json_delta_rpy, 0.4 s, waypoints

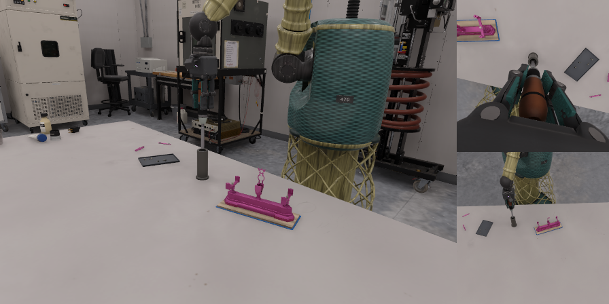R 444 -469 268, 0 0 -100, -54 -84 0, 28. Camera 1378 -160 429, -92 -22 -32, -24 97 3

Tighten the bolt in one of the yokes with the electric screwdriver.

{"arm": {"position": {"x": 0.0, "y": -0.6, "z": 13.7}, "rotation": {"roll": 0.0, "pitch": 0.1, "yaw": 0.0}, "grip": 0.00}}
